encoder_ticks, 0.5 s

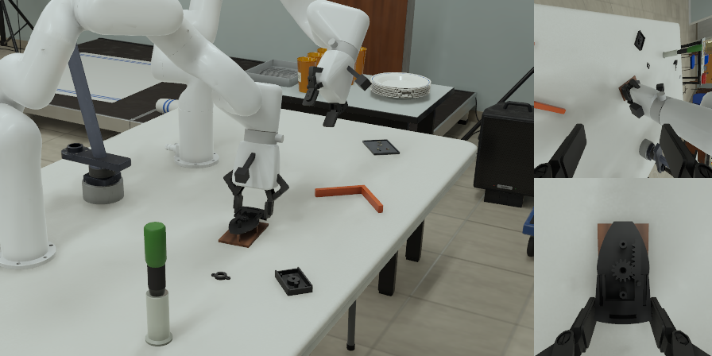R joints 66 30 -15 109 -4 53 137, 398 46 45, 3 -25 -97, -99 -12 0, 65. L joints 74 -36 -75 134 12 55 -20, 465 247 230, 0 -71 -71, -26 -68 68, 89. Camera 1199 -1410 786, -43 82 -37, 88 47 2
2800,2386,1872,3288,2006,2649,3609,65,2888,1638,1193,3576,2189,2679,1816,89

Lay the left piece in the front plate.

2798,2392,1872,3294,2007,2636,3608,55,2888,1638,1193,3576,2189,2679,1816,89
